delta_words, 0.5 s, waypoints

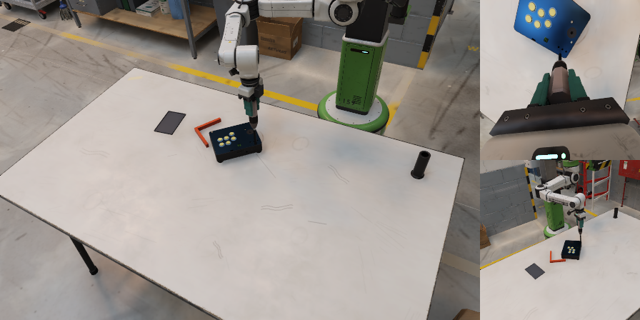R -35 901 1109, 0 100 -1, 57 1 82, 33. Base. Camera 1897, -7 73 68, 100 9 0

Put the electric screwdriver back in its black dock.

R right 68 down 17 near 38 tipaway 12 tipleft 22 close 33
